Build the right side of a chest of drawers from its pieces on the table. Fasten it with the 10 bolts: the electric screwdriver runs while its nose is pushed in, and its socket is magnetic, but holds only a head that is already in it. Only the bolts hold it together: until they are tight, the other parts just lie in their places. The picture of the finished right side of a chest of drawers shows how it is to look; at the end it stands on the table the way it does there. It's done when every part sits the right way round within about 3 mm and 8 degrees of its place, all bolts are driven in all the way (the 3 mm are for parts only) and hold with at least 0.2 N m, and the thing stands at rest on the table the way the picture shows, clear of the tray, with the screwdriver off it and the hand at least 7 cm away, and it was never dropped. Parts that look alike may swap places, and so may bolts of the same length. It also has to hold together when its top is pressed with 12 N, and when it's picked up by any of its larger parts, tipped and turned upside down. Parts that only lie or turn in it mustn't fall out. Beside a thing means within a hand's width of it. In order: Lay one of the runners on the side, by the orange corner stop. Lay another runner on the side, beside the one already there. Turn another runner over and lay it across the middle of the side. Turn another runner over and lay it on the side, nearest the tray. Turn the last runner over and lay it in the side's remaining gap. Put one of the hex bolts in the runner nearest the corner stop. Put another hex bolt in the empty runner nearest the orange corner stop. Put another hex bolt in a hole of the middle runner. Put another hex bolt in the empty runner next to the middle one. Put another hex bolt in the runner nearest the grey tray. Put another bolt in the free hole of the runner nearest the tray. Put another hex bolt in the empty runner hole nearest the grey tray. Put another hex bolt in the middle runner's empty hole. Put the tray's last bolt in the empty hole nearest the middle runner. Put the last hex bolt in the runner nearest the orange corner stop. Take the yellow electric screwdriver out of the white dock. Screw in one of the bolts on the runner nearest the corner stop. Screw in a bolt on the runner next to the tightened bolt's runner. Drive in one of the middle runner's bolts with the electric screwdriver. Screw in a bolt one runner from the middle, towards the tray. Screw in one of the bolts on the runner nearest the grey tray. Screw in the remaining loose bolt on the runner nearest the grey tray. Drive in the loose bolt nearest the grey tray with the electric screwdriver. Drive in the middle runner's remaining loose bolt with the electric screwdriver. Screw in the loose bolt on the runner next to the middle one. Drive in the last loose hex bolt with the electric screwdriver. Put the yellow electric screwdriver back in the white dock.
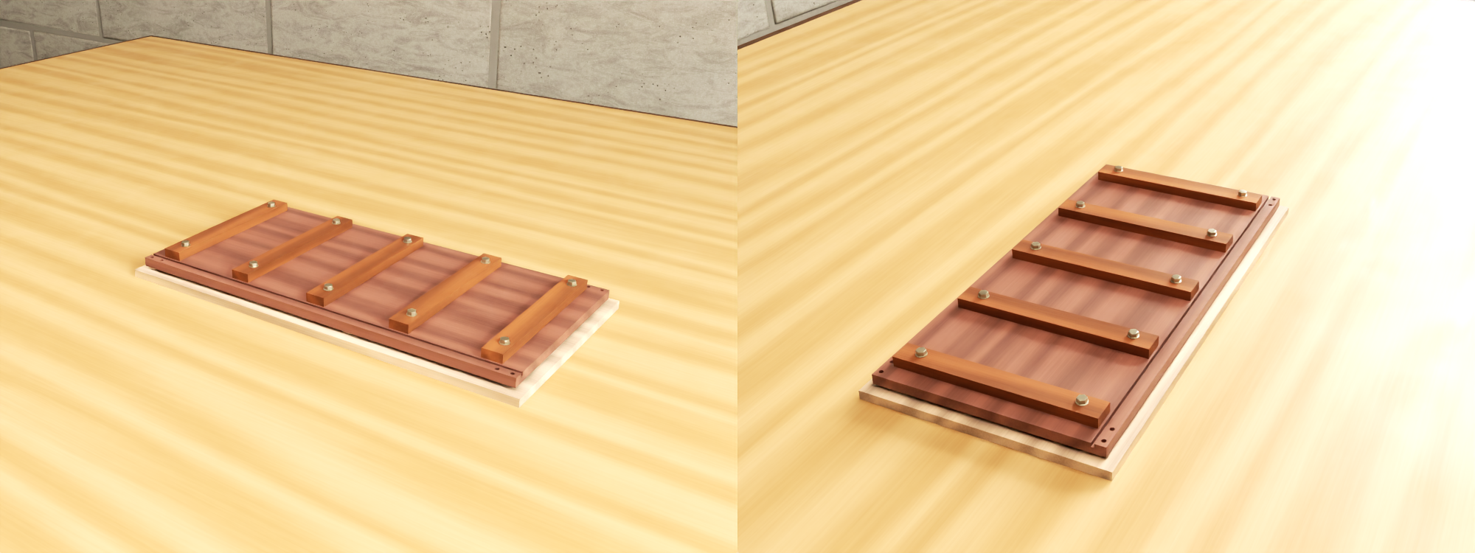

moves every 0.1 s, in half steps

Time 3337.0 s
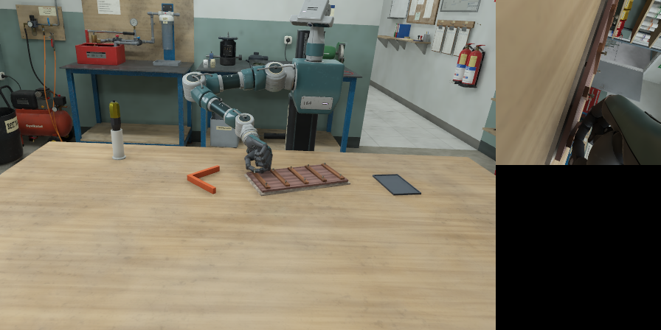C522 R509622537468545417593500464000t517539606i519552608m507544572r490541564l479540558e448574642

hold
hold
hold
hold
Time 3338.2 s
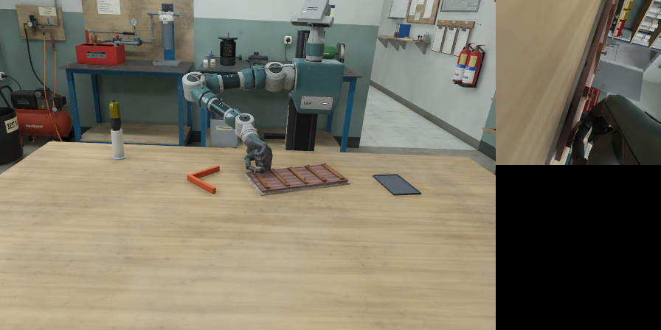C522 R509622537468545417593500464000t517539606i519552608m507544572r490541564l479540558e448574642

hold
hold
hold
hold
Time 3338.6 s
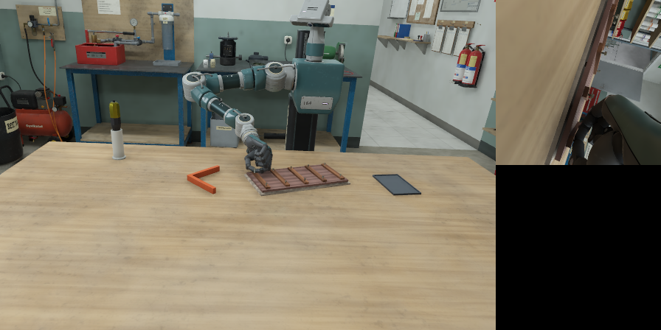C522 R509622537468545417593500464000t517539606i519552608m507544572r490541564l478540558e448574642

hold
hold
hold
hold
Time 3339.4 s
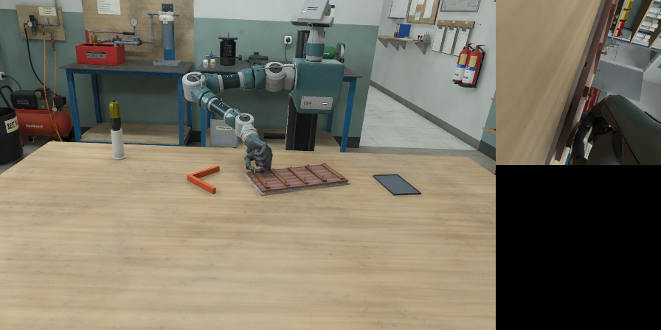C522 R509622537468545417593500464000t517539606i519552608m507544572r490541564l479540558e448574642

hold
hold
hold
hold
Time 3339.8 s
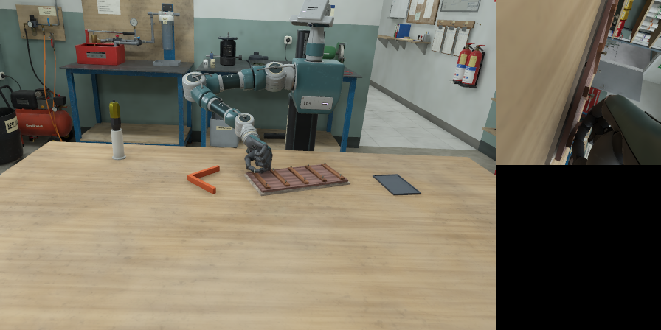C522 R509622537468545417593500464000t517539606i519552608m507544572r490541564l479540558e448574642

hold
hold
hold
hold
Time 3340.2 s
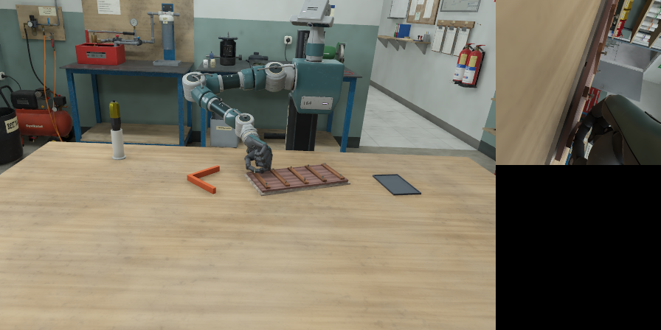C522 R509622537468545417593500464000t517539606i519552608m507544572r490541564l479540558e448574642

hold
hold
hold
hold
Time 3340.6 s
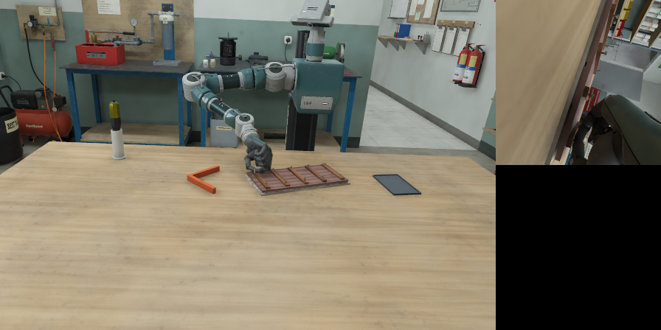C522 R509622537468545417593500464000t517539606i519552608m507544572r490541564l479540558e448574642

hold
hold
hold
hold
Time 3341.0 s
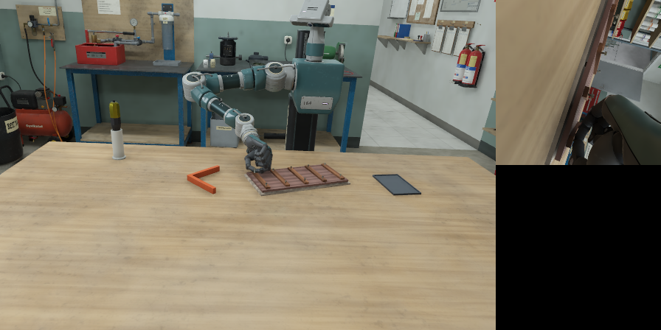C522 R509622537468545417593500464000t517539606i519552608m507544572r490541564l479540558e448574642

hold
hold
hold
hold
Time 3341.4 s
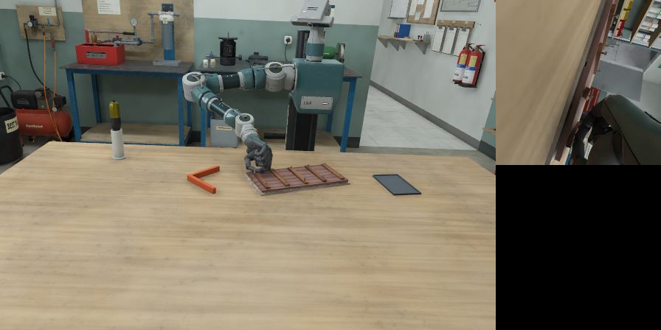C522 R509622537468545417593500464000t517539606i519552608m507544572r490541564l478540558e448574642

hold
hold
hold
hold
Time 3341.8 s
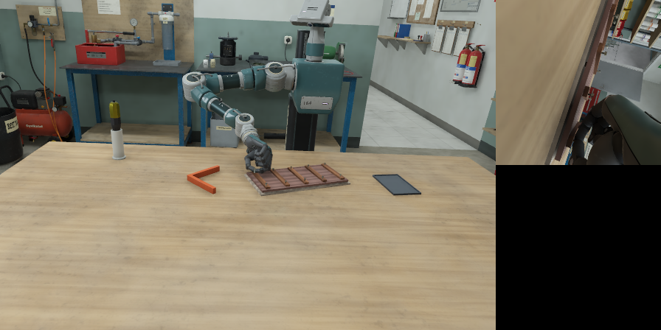C522 R509622537468545417593500464000t517539606i519552608m507544572r490541564l479540558e448574642

hold
hold
hold
hold
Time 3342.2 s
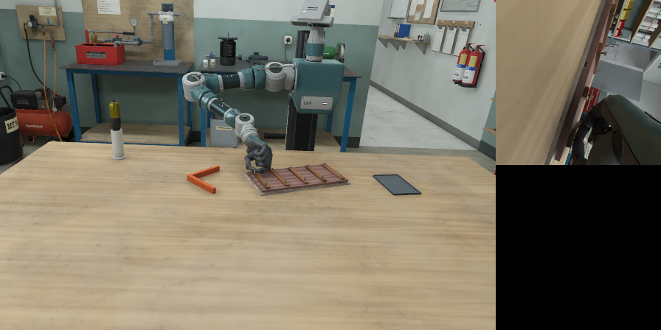C522 R509622537468545417593500464000t517539606i519552608m507544572r490541564l479540558e448574642

hold
hold
hold
hold
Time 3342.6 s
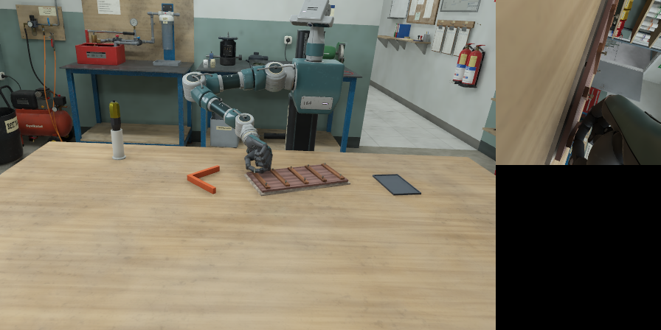C522 R509622537468545417593500464000t517539606i519552608m507544572r490541564l478540558e448574642

hold
hold
hold
hold
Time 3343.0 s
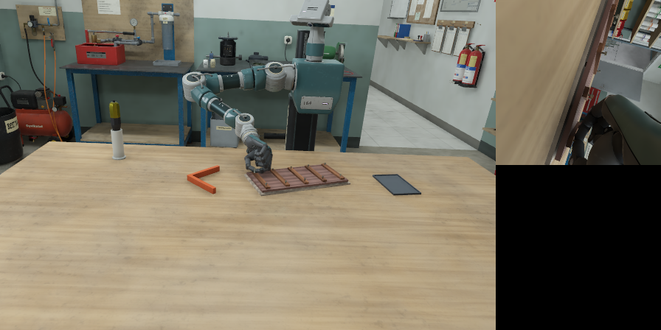C522 R509622537468545417593500464000t517539606i519552608m507544572r490541564l479540558e448574642

hold
hold
hold
hold
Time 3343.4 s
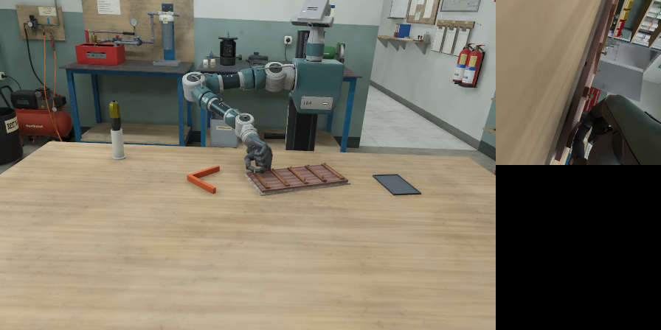C522 R509622537468545417593500464000t517539606i519552608m507544572r490541564l479540558e448574642

hold
hold
hold
hold
hold
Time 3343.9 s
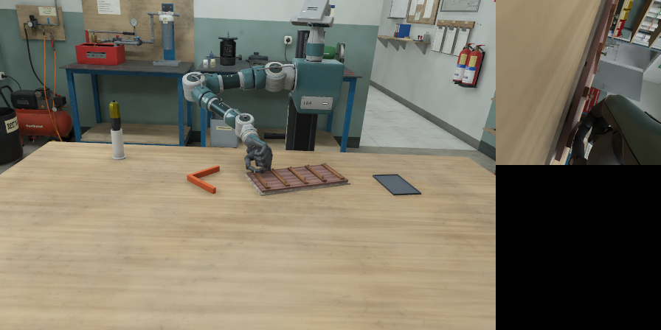C522 R509622537468545417593500464000t517539606i519552608m507544572r490541564l479540558e448574642

hold
hold
hold
hold
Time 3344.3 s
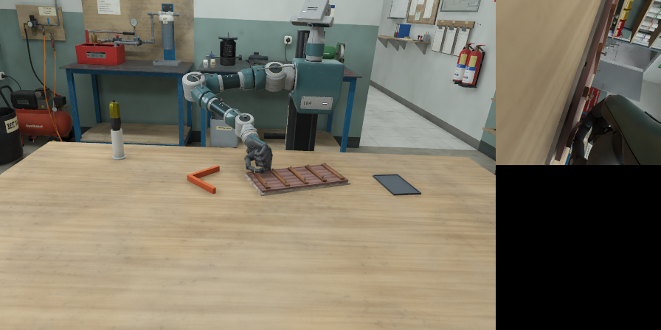C522 R509622537468545417593500464000t517539606i519552608m507544572r490541564l479540558e448574642

hold
hold
hold
hold
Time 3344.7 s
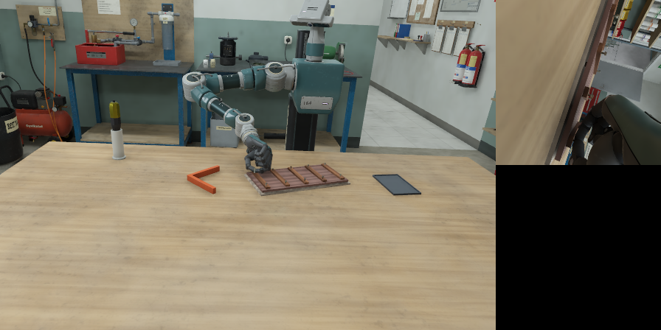C522 R509622537468545417593500464000t517539606i519552608m507544572r490541564l479540558e448574642

hold
hold
hold
hold
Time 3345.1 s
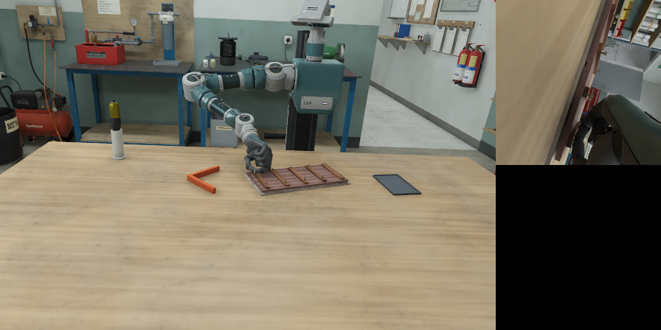C522 R509622537468545417593500464000t517539606i519552608m507544572r490541564l479540558e448574642

hold
hold
hold
hold
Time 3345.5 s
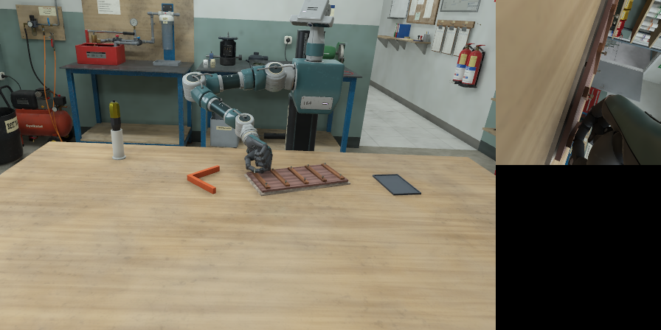C522 R509622537468545417593500464000t517539606i519552608m507544572r490541564l479540558e448574642

hold
hold
hold
hold
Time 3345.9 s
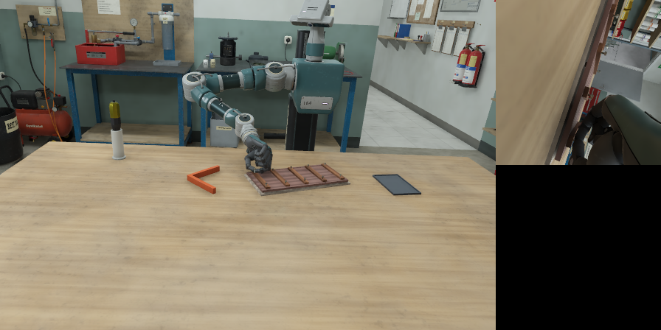C522 R509622537468545417593500464000t517539606i519552608m507544572r490541564l479540558e448574642

hold
hold
hold
hold
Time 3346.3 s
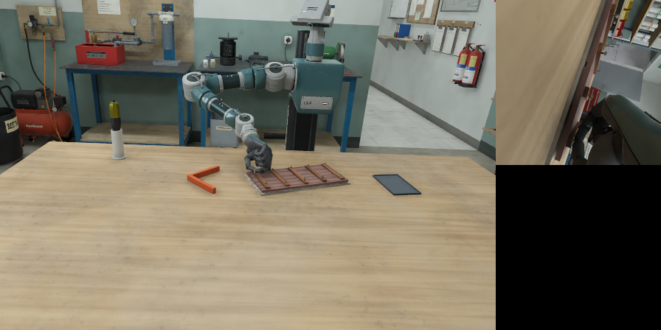C522 R509622537468545417593500464000t517539606i519552608m507544572r490541564l478540558e448574642

hold
hold
hold
hold
hold
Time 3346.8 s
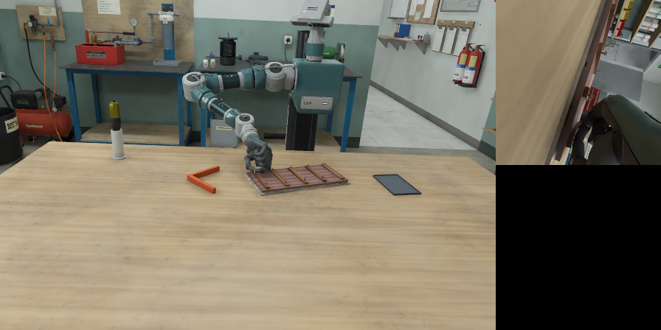C522 R509622537468545417593500464000t517539606i519552608m507544572r490541564l479540558e448574642

hold
hold
hold
hold
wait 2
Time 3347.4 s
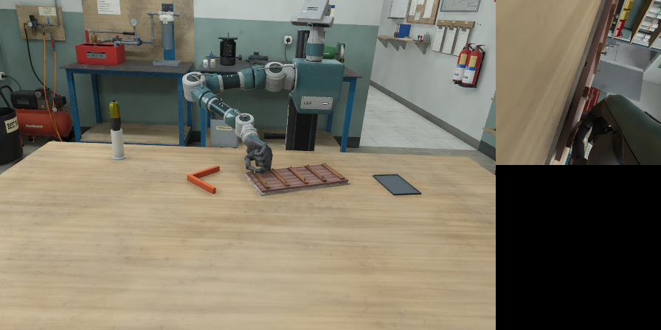C522 R509622537468545417593500464000t517539606i519552608m507544572r490541564l479540558e448574642

hold
hold
hold
hold
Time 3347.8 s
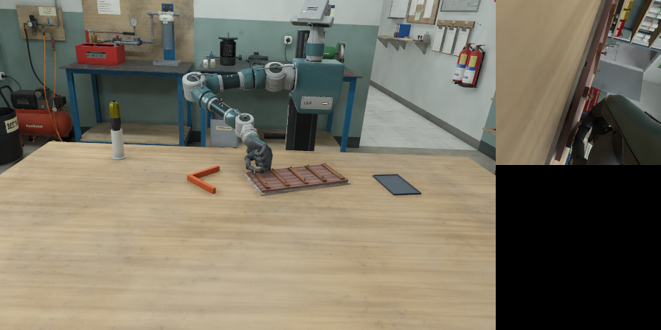C522 R509622537468545417593500464000t517539606i519552608m507544572r490541564l479540558e448574642

hold
hold
hold
hold
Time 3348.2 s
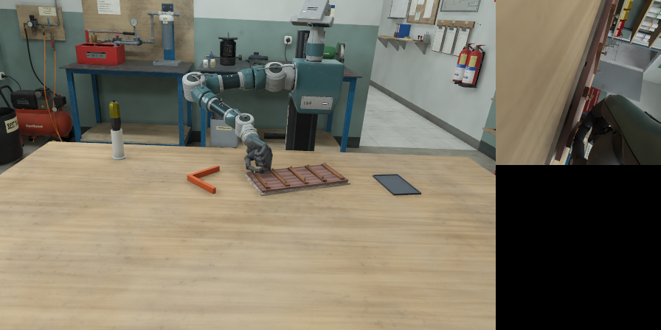C522 R509622537468545417593500464000t517539606i519552608m507544572r490541564l479540558e448574642

hold
hold
hold
hold
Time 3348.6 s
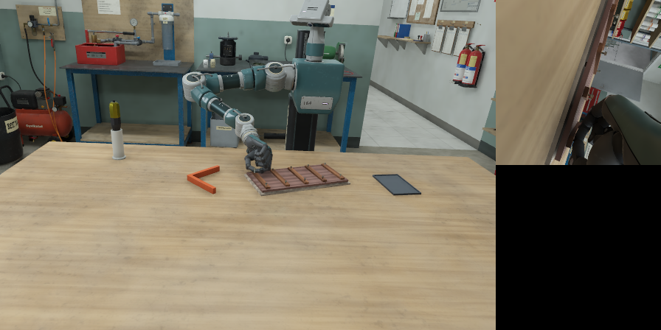C522 R509622537468545417593500464000t517539606i519552608m507544572r490541564l479540558e448574642

hold
hold
hold
hold
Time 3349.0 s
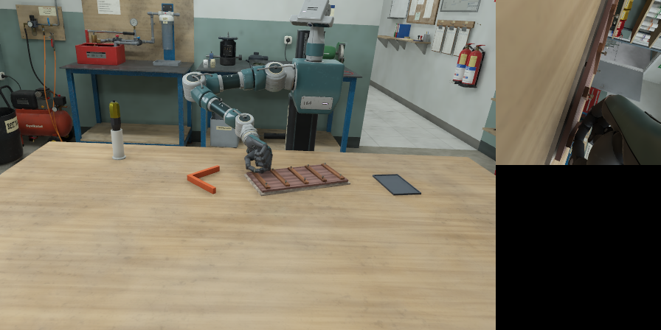C522 R509622537468545417593500464000t517539606i519552608m507544572r490541564l478540558e448574642

hold
hold
hold
hold
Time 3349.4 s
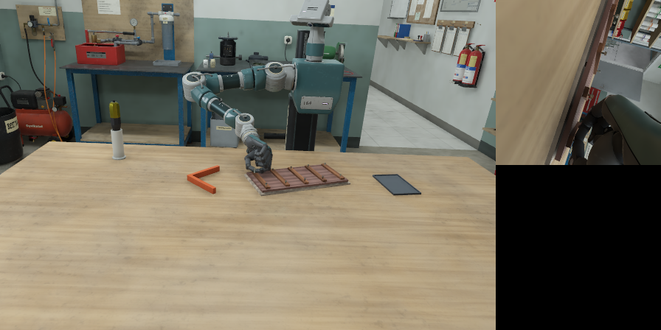C522 R509622537468545417593500464000t517539606i519552608m507544572r490541564l479540558e448574642

hold
hold
hold
hold
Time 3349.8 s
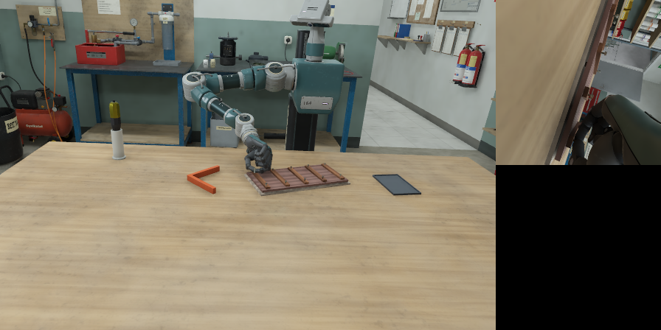C522 R509622537468545417593500464000t517539606i519552608m507544572r490541564l479540558e448574642

hold
hold
hold
hold
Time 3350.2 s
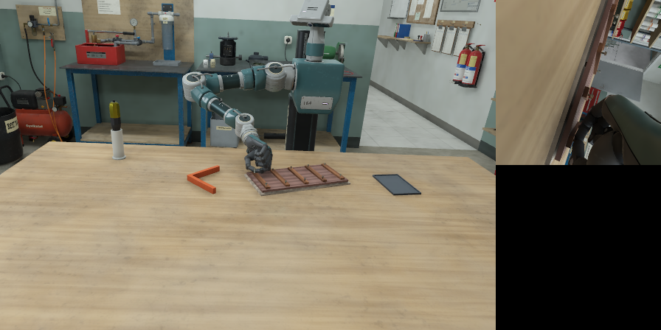C522 R509622537468545417593500464000t517539606i519552608m507544572r490541564l478540558e448574642

hold
hold
hold
hold
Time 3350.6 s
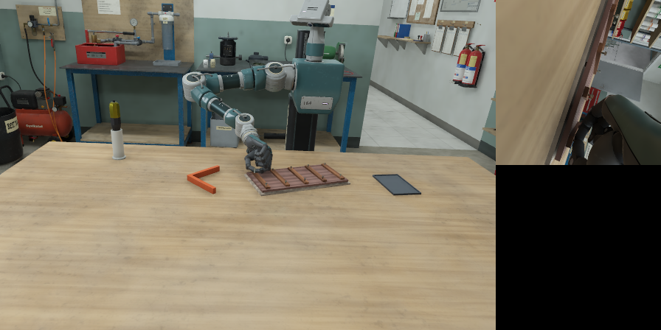C522 R509622537468545417593500464000t517539606i519552608m507544572r490541564l478540558e448574642

hold
hold
hold
hold
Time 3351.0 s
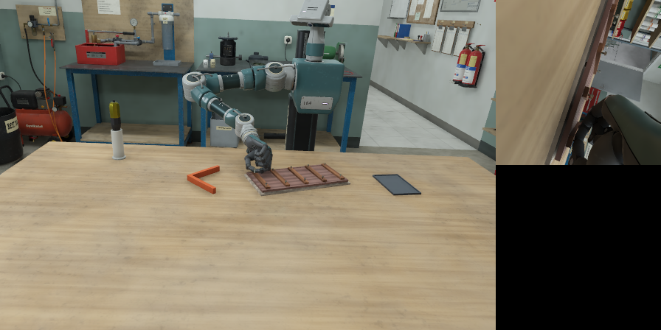C522 R509622537468545417593500464000t517539606i519552608m507544572r490541564l479540558e448574642

hold
hold
hold
hold
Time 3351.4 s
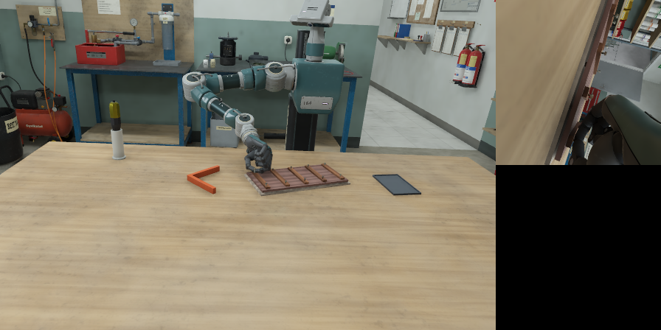C522 R509622537468545417593500464000t517539606i519552608m507544572r490541564l479540558e448574642

hold
hold
hold
hold
